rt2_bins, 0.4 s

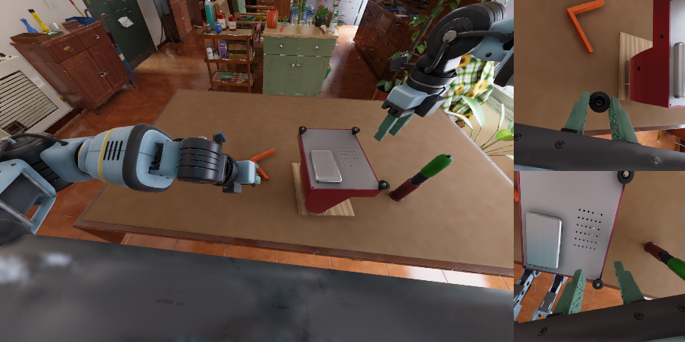R 541 -292 311, -1 0 -100, 50 -86 0, 42. L 430 55 199, 42 -36 -83, -10 -93 35, 28. Base. Camera 157 8 604, 60 6 -79, 11 -99 0

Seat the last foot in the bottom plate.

0 128 128 128 128 128 128 157 128 62 146 152 93 92 196 128 128 128
